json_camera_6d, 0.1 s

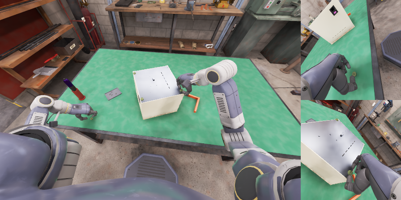R 173 -52 557, 0 58 82, -38 -75 53, 13, tips 18 27 107, 17 67 108, 7 44 74, -10 40 66, -22 39 59. L -390 115 653, 1 58 82, -92 32 -22, 14, tips 18 -26 106, 17 -68 108, 6 -43 74, -10 -40 66, -21 -39 59. Base. Camera 1381, 0 -58 -82
{"right": {"position": [0.173, -0.052, 0.557], "rotation": [-0.924, 0.311, -0.223, -0.382, -0.755, 0.533], "gripper": 0.013, "thumb": [0.018, 0.027, 0.107], "index": [0.017, 0.067, 0.108], "middle": [0.007, 0.044, 0.074], "ring": [-0.010, 0.040, 0.066], "little": [-0.022, 0.039, 0.059]}, "left": {"position": [-0.390, 0.115, 0.653], "rotation": [0.392, 0.749, -0.534, -0.920, 0.323, -0.223], "gripper": 0.014, "thumb": [0.018, -0.026, 0.106], "index": [0.017, -0.068, 0.108], "middle": [0.006, -0.043, 0.074], "ring": [-0.010, -0.040, 0.066], "little": [-0.021, -0.039, 0.059]}, "base": [0.000, 0.000, 0.000]}

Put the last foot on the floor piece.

{"right": {"position": [0.172, -0.057, 0.550], "rotation": [-0.924, 0.311, -0.222, -0.382, -0.755, 0.533], "gripper": 0.013, "thumb": [0.018, 0.027, 0.107], "index": [0.018, 0.067, 0.108], "middle": [0.007, 0.044, 0.074], "ring": [-0.010, 0.040, 0.066], "little": [-0.022, 0.039, 0.059]}, "left": {"position": [-0.390, 0.115, 0.653], "rotation": [0.392, 0.749, -0.534, -0.920, 0.323, -0.223], "gripper": 0.014, "thumb": [0.018, -0.026, 0.106], "index": [0.017, -0.067, 0.108], "middle": [0.006, -0.043, 0.074], "ring": [-0.010, -0.040, 0.066], "little": [-0.021, -0.039, 0.059]}, "base": [0.000, 0.000, 0.000]}
